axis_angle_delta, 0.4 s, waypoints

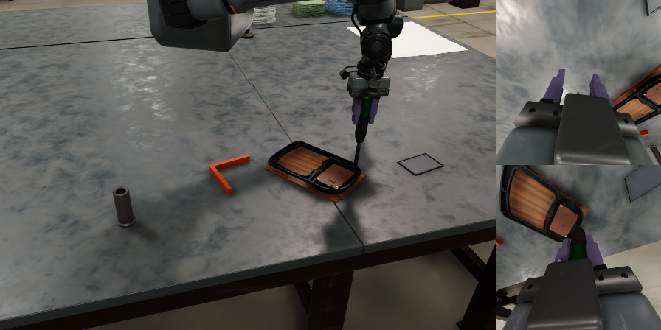R 413 23 200, 1 0 -100, 96 29 1, 31. L 432 269 91, 1 0 -100, -9 -100 0, 50. Base. Camera 369 -1069 758, -20 80 -56, 97 24 0

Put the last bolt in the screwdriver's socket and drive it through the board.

right position: 0.0 0.0 -0.4; rotation: 0.19 -0.92 0.35 0.2; gripper: 0.0
left position: 0.0 0.0 0.0
base: 0.0 0.0 0.0
